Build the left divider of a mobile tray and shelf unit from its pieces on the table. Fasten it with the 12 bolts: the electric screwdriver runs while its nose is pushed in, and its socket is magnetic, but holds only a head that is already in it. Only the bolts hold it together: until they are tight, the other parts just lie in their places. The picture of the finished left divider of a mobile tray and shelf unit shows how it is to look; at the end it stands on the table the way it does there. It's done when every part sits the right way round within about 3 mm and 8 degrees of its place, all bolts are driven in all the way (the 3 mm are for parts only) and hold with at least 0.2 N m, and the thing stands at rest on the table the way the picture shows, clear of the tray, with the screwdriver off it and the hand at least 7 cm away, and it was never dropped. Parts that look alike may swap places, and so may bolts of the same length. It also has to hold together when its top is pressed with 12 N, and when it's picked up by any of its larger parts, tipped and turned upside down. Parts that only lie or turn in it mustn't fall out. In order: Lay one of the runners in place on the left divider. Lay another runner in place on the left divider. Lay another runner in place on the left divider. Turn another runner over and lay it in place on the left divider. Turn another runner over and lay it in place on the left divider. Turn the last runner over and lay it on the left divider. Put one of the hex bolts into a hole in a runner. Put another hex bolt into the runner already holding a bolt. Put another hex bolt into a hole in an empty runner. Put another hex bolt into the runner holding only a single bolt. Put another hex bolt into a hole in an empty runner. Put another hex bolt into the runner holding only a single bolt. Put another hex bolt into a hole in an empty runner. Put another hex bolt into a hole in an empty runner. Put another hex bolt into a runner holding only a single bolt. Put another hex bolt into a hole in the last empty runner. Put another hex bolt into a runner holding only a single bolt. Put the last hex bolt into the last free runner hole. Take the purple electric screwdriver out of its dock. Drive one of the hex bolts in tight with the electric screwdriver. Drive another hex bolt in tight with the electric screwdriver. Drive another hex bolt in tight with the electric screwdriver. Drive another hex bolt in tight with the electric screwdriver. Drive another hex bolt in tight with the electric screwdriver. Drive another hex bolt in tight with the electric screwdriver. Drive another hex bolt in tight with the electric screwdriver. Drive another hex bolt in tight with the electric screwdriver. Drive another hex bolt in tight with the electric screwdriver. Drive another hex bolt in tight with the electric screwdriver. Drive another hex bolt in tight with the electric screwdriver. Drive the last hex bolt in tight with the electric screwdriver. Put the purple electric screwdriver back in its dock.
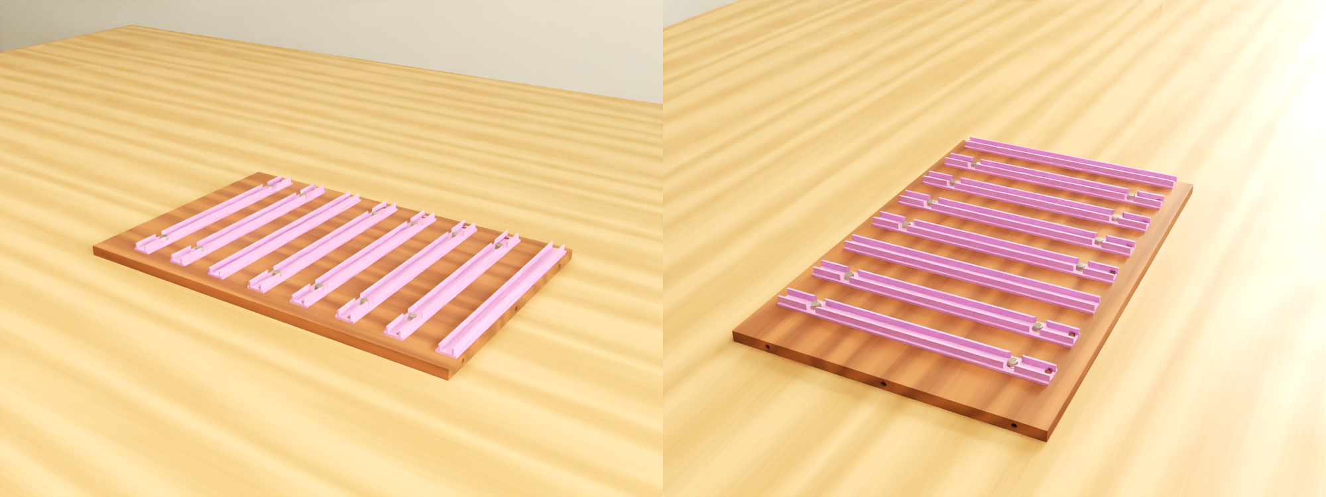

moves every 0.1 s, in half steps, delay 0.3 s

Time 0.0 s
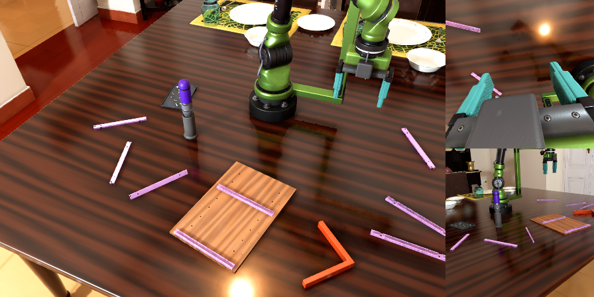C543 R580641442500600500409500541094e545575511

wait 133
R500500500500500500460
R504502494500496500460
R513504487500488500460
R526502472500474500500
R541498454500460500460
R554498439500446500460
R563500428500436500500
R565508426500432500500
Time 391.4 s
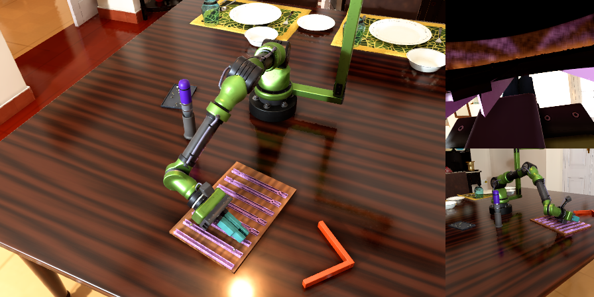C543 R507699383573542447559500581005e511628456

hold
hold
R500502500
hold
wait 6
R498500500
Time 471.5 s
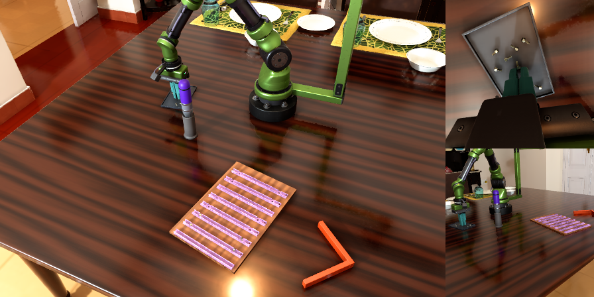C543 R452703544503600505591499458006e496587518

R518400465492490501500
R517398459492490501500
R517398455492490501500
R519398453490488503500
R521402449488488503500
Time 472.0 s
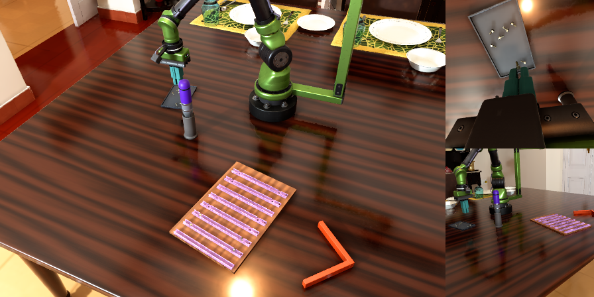C543 R455682537500600500593500464006e515578520

R524410441488486501500
R526418432486484501500
R529428424484482503500
R533446420482480503500
R534464412480476503500
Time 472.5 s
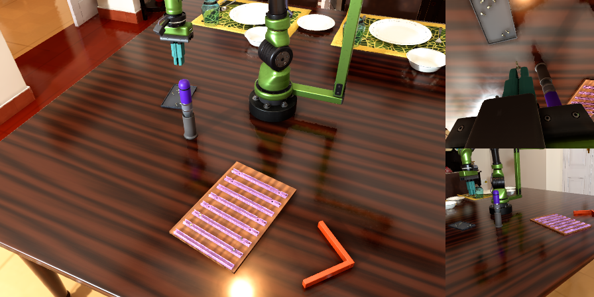C543 R460655524498600491597500474006e536574527

R536480404478474501500
R536488398478476501500
R539494396478476501500
R539496396478474499500
R540498398476474499500
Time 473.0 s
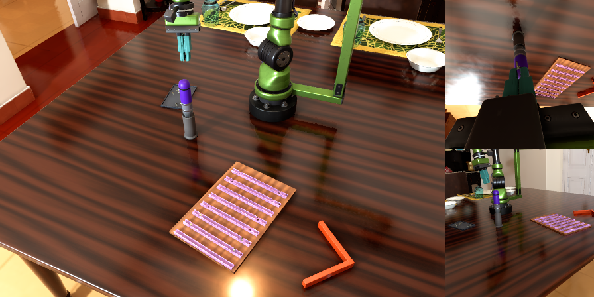C543 R468643504498597476600500491006e545574532

R540498398476474497500
R540496400476474497500
R536498402478476495500
R540506402478476495500
R542514404478476493500
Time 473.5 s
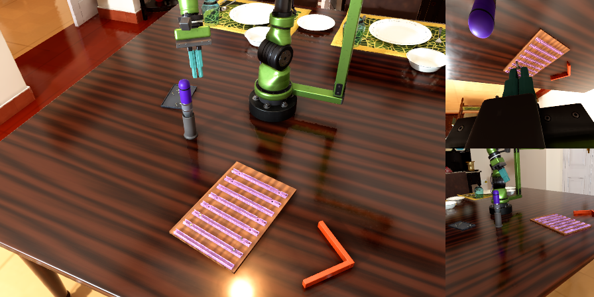C543 R480641474508590456599499517006e544574532

R540522406478476493500
R534530408478476493500
R530538412481476491500
R527546416483478491500
R527552416483478491500
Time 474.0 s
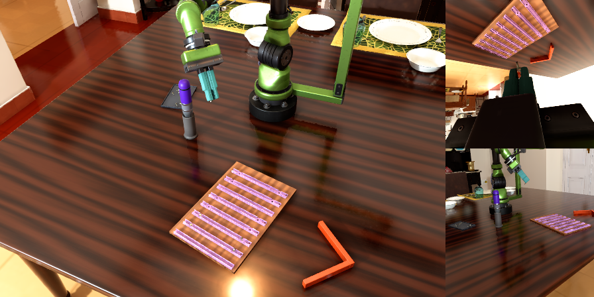C543 R490643451523580445593499537006e536574525

R527558416483480491500
R527562418485480489500
R527566422485480489500
R527570426485482489500
R527572428487482489500
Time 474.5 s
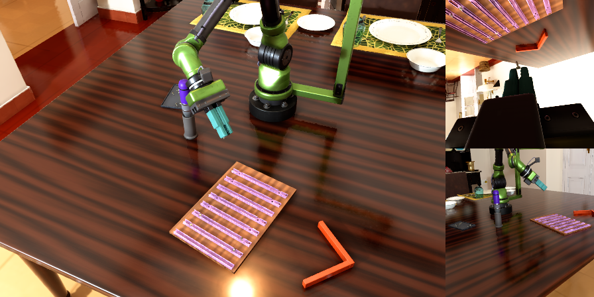C543 R499656426544566439582499558006e523578506

R526574430489482489500
R524576429489484489500
R522576431489484489500
R520574435491484491500
R515566451493488492500
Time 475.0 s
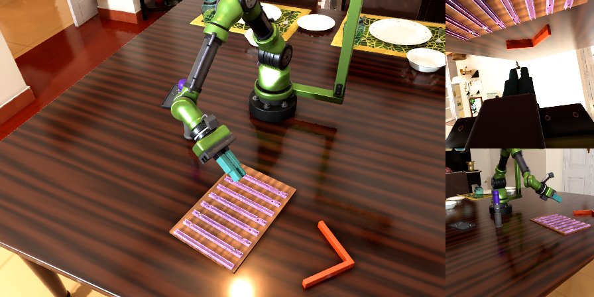C543 R507674406561553442570499572006e508592485

R512556467494492494500
R505542480496496496500
R503528490
hold
R498506500
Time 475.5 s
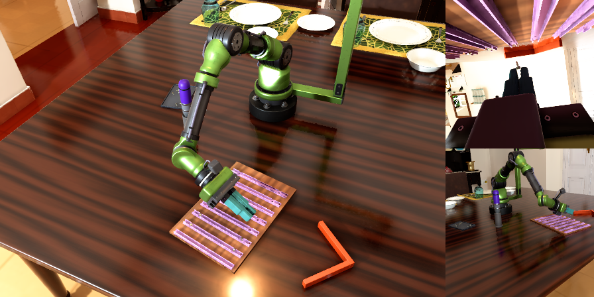C543 R512691391572543446560499580006e499612470

R498502500500498500500
hold
hold
hold
hold
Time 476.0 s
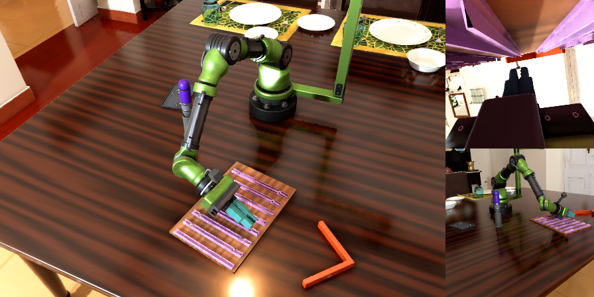C543 R512695390573542447559499581006e498616469

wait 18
R502502502
R502506502
R502510502
R500510502
R500508502
R500506502
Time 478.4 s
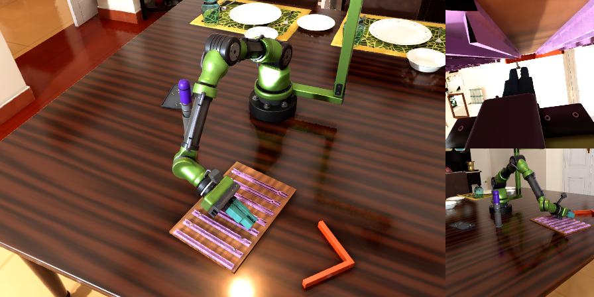C543 R513696390574542447559499581006e497616469

R500506500
R500508500
hold
R502502500
hold
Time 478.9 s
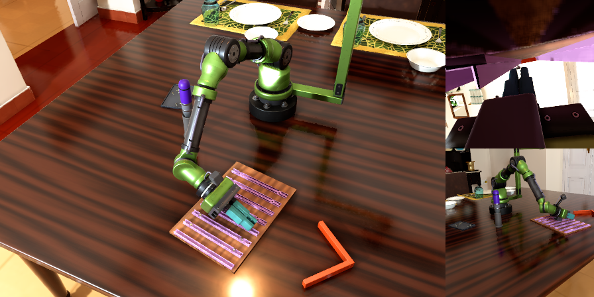C543 R513698390574542447559499581006e497618468

hold
hold
hold
hold
hold
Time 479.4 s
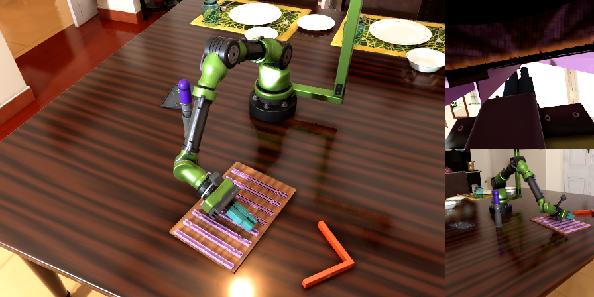C543 R513698390574542447559499581006e497618468

hold
hold
hold
hold
R500502498
